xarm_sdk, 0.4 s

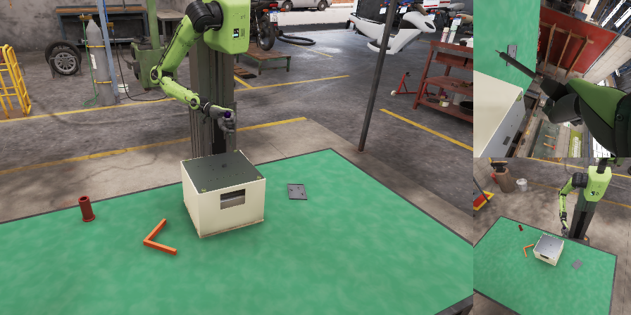R 399 -249 288, 86 -43 -27, 47 88 7, 0, tips 35 63 103, 20 37 68, 5 36 67, -9 33 62. Base. Camera 1380 -943 846, -70 52 -49, 60 80 1
arm.set_servo_cartesian([398.8, -248.6, 287.7, 164.6, 73.9, 137.2])
arm.set_gripper_position(0)
arm.move_thumb(34.7, 63.0, 102.8)
arm.move_index(19.8, 36.9, 67.6)
arm.move_middle(5.5, 36.1, 67.4)
arm.move_ring(-9.1, 33.4, 61.5)
base.move(0.0, 0.0, 0.0)

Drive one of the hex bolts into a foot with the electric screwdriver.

arm.set_servo_cartesian([431.7, -243.9, 332.7, 148.8, 76.6, 122.3])
arm.move_thumb(34.1, 64.9, 101.7)
arm.move_index(20.0, 46.1, 56.8)
arm.move_middle(5.3, 45.1, 60.6)
arm.move_ring(-10.3, 43.2, 53.3)
